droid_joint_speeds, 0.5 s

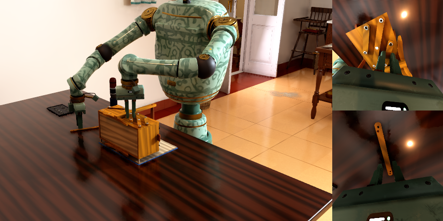R joints 60 25 -72 59 88 -90 80, 546 -226 32, 0 -1 -100, 37 93 -1, 27. L joints 75 26 -77 83 -144 111 72, 521 135 182, -1 0 -100, 81 -59 0, 13. Torso joints 370. Base. Camera 1433 1273 757, -65 -67 -36, -72 70 1

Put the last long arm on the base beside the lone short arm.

[-0.03, -0.05, 0.00, -0.13, -0.05, 0.09, -0.10, 0.75, -0.03, 0.00, 0.00, 0.00, -0.01, -0.03, 0.02, 1.00, 0.000, 0.000, 0.000, 0.000]
